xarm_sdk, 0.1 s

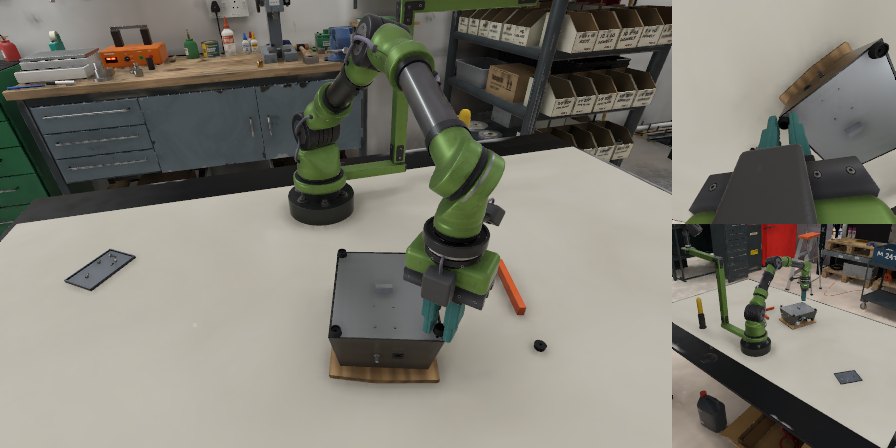R 531 64 120, 1 0 -100, -74 -67 -1, 16. Camera 825 -128 505, -82 16 -56, 22 97 -4
arm.set_servo_cartesian([530.6, 64.0, 120.4, -179.6, -0.2, -47.8])
arm.set_gripper_position(149)

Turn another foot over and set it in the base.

arm.set_servo_cartesian([527.8, 64.2, 116.4, -179.6, -0.2, -47.7])
arm.set_gripper_position(106)
